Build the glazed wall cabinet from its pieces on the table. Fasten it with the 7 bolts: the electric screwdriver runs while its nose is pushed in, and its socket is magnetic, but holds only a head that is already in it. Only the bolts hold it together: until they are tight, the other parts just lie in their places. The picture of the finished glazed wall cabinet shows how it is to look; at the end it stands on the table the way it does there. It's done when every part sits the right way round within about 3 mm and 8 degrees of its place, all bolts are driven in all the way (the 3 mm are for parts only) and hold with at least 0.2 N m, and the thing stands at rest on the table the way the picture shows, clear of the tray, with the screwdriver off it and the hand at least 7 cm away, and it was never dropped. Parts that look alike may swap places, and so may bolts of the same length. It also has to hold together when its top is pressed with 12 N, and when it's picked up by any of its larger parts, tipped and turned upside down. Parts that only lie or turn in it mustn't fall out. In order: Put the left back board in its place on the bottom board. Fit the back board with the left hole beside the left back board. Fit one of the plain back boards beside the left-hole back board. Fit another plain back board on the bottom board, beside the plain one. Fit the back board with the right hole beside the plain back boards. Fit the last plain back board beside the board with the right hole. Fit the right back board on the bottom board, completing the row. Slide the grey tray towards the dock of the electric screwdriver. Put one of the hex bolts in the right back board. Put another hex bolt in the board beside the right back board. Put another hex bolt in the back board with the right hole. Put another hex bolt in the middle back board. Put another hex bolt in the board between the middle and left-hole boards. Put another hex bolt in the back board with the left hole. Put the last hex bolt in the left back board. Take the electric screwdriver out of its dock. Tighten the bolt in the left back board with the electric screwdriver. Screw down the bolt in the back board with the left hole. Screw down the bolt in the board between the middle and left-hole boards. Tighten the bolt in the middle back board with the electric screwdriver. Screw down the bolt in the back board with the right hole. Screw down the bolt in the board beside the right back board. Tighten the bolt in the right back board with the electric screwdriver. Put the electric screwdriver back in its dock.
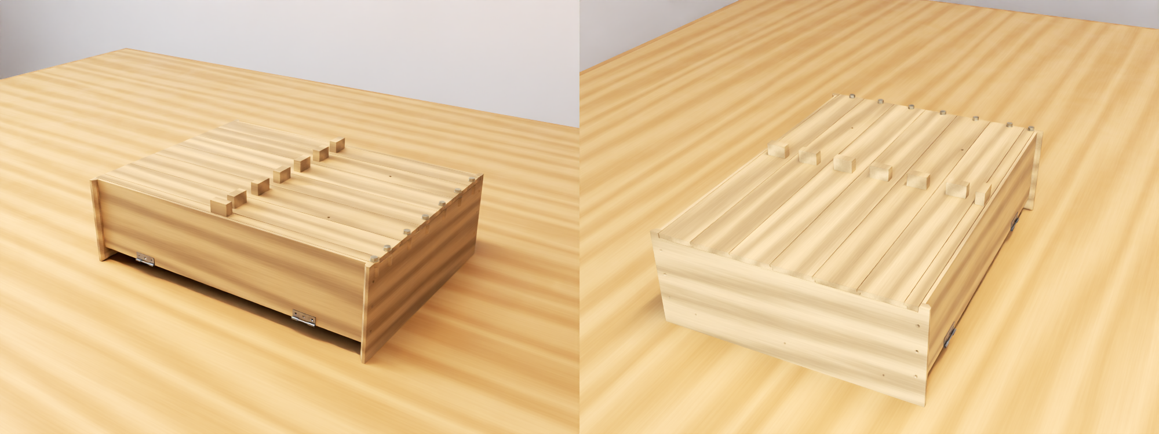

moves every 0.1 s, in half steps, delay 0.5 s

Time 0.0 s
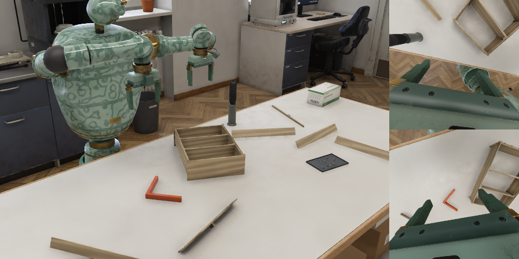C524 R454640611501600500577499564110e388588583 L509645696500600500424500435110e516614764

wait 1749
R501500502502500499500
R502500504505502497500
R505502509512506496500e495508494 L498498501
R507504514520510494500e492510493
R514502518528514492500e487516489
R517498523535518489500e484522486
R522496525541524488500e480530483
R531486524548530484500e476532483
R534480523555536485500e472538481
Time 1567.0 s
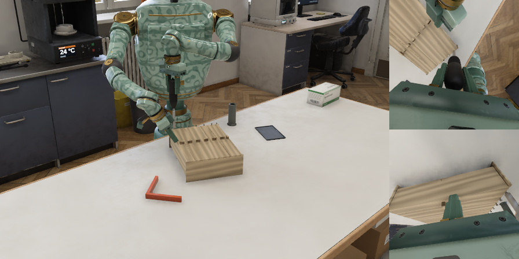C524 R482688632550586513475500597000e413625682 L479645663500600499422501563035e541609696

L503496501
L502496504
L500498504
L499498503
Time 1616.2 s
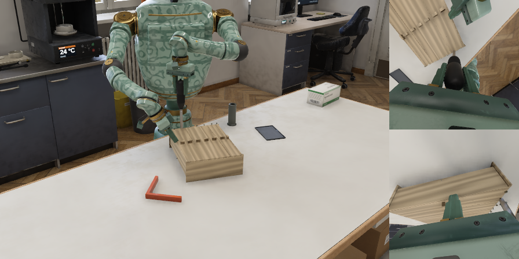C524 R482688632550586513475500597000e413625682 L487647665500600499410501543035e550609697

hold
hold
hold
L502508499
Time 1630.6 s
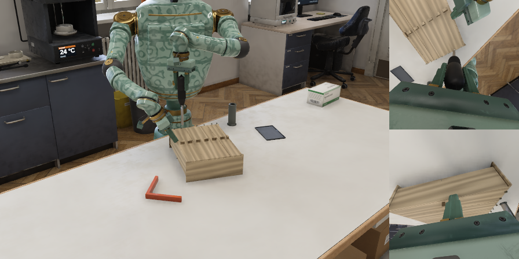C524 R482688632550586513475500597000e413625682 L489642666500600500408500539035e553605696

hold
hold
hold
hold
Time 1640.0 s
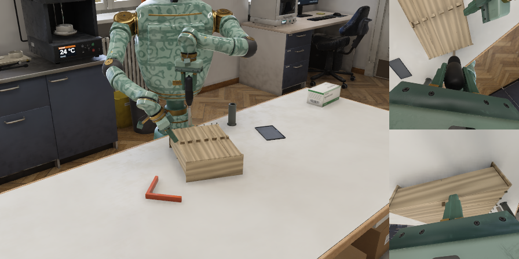C524 R482688632550586513475500597000e413625682 L496644668500600500404500529035e560605698

L501498502500486500500
L501498502500482500500
L500498500501482502500
L499498498503492501500
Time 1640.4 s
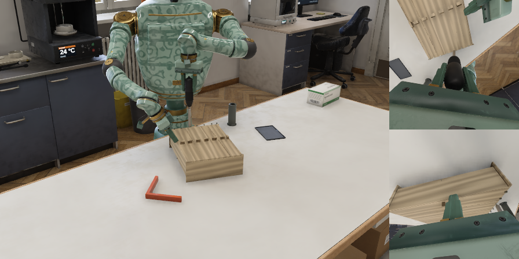C524 R482688632550586513475500597000e413625682 L496645668500600500404500529035e560607698

L501498497502510499500
L500498500500522500500
L502498499500526500500
L503498501500526500500
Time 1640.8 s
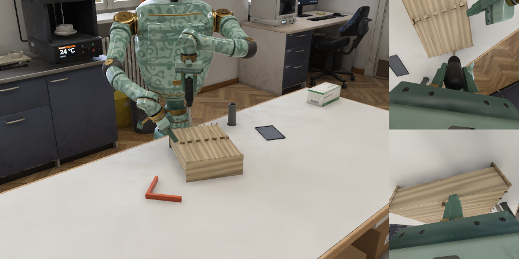C524 R482688632550586513475500597000e413625682 L496646668500600499402500521035e560606698

L503498501500524500500
hold
L501498502500496500500
L499498503499482498500e497500499
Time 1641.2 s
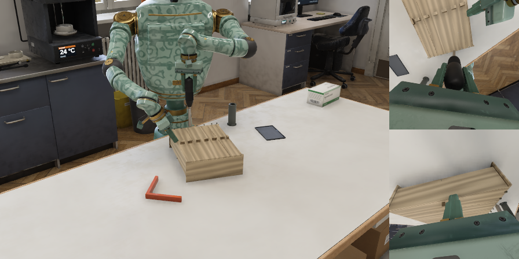C524 R482688632550586513475500597000e413625682 L496646667500600500404500527035e560607698

L498500501499476498500
L498500501502474499500
L500502500502474499500
L502502499500490500500
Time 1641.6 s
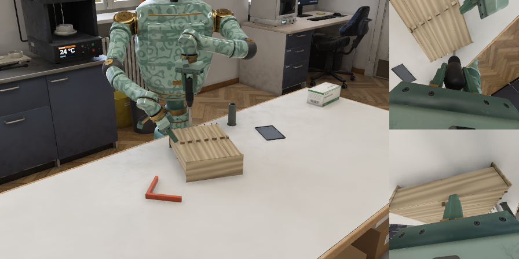C524 R482688632550586513475500597000e413625682 L497646667500600500408500539035e560607699

L502500499501514502500
L501500502502530499500
L497498504502532499500
L495498503502516499500
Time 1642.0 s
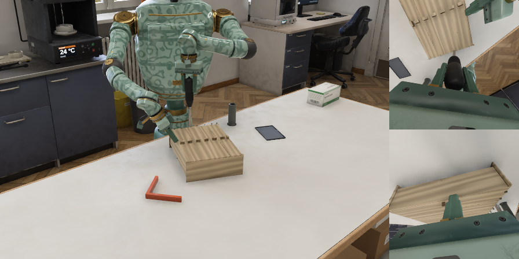C524 R482688632550586513475500597000e413625682 L496646668501600500403501525035e560607698

L496498500503490501500
L498498496502482499500
L501496497500490500500
L502496499
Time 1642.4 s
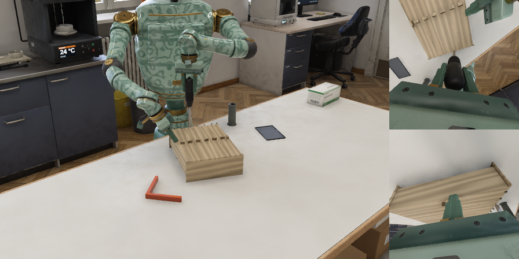C524 R482688632550586513475500597000e413625682 L496646668500600500405500530035e560607698

L504498500
L504498500
L504498503
L500498504
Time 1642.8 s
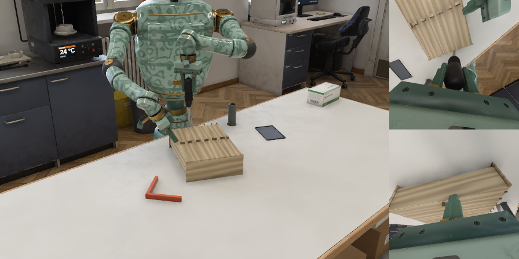C524 R482688632550586513475500597000e413625682 L495646667501600500404501530035e559606698

hold
L496498502
L496498500
L496500497
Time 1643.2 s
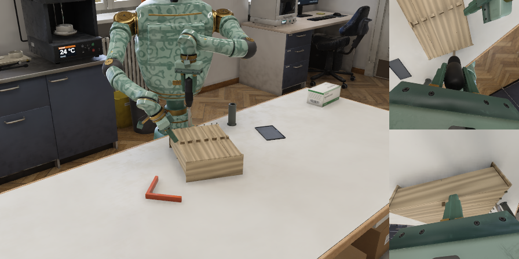C524 R482688632550586513475500597000e413625682 L496646667500600500404500529035e560606698

L500500496
L502500495
L503500496e499510503
hold
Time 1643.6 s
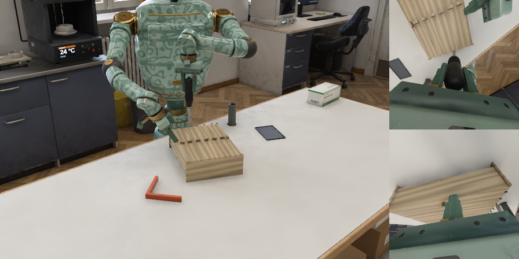C524 R482688632550586513475500597000e413625682 L496646668500600500404501529035e560606698

L503498501
hold
L500498500
hold
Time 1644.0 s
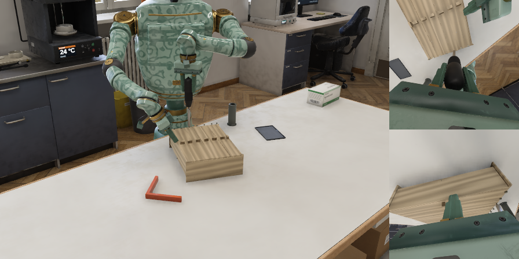C524 R482688632550586513475500597000e413625682 L495646667501600500404500529035e559606698

hold
hold
hold
hold
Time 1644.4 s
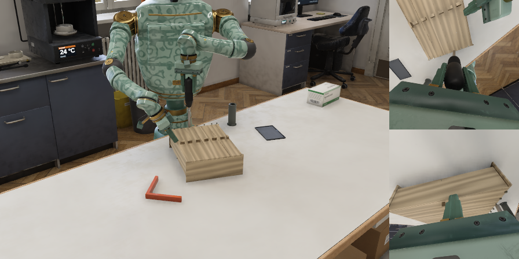C524 R482688632550586513475500597000e413625682 L496646667500600500404500529035e559607698

hold
hold
hold
hold
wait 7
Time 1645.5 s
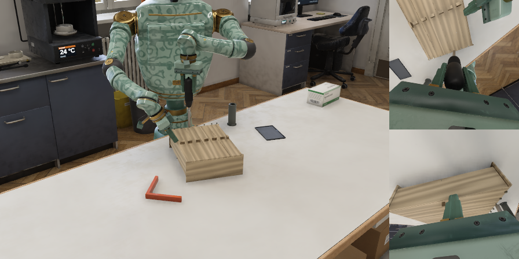C524 R482688632550586513475500597000e414625682 L496646667500600500404500529035e559607698

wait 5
L500500500
L500504500
L500510500
L500514500
hold
L500510500
hold
hold
hold
hold
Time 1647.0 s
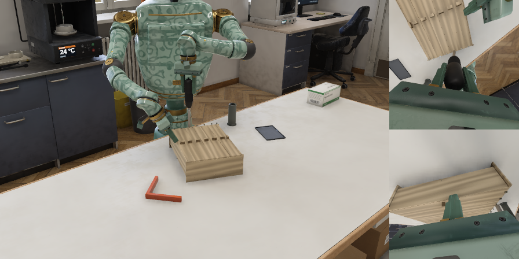C524 R482688632550586513475500597000e414625682 L496647667501600500404501529035e559608698

hold
hold
L502508499
hold
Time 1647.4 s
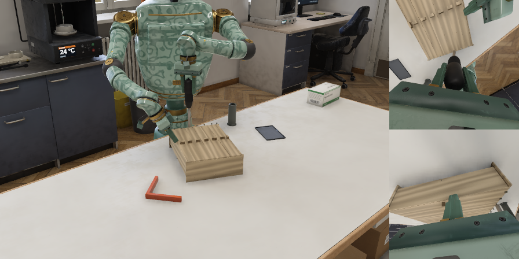C524 R482688632550586513475500597000e414625682 L496647667501600500404501529035e559608698

hold
L500510500
hold
L501508502
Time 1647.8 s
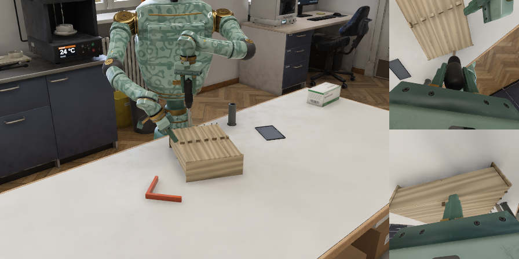C524 R482688632550586513475500597000e414625682 L496647667501600500404501529035e559608698

hold
hold
L500508500
hold
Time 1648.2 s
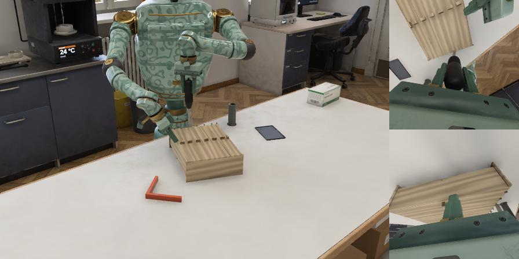C524 R482688632550586513475500597000e414625682 L496647667501600500404500529035e559608698

hold
L502508499
hold
hold
